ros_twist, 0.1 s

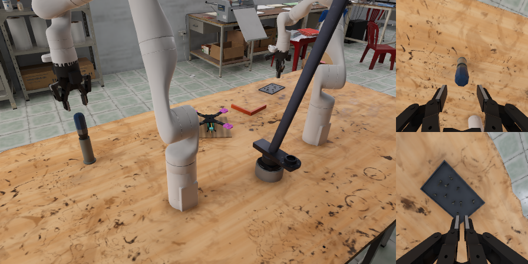R 563 -636 849, 0 1 -100, 84 -55 0, 7. L 440 525 1013, -1 0 -100, 26 -96 0, 56. Camera -542 664 1433, 72 -47 -52, -55 -84 0

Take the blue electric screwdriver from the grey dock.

right_twist: {linear: {x: 0.000, y: 0.000, z: 0.000}, angular: {x: 0.00, y: 0.00, z: 0.00}}
right_gripper: {position: 0.009}
left_twist: {linear: {x: 0.003, y: -0.001, z: -0.101}, angular: {x: 0.00, y: 0.00, z: -0.29}}
left_gripper: {position: 0.056}
